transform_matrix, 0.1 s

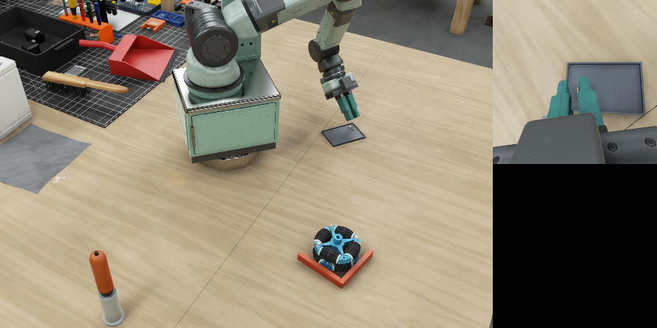R 5 394 54, 67 22 -71, 31 -95 -1, 13. Camera 1254 -290 1082, -72 20 -66, 27 96 0
matrix: 0.679 0.307 0.667 0.005 0.213 -0.952 0.221 0.394 0.703 -0.008 -0.712 0.054; gripper: 0.013

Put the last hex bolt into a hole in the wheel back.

matrix: 0.673 0.307 0.673 0.006 0.215 -0.952 0.219 0.395 0.708 -0.003 -0.706 0.048
